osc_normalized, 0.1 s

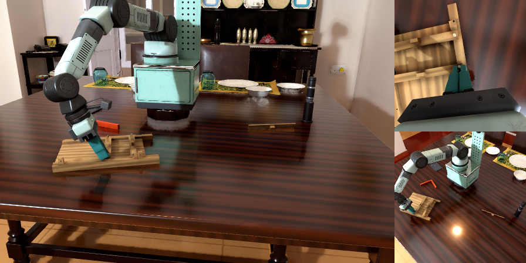R 572 -77 39, -14 40 -91, 94 35 0, 6. Camera 1436 313 429, -94 -12 -33, -13 99 1

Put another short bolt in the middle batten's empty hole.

[0.000, 0.000, 0.000, 0.000, 0.000, 0.000, 0.55]
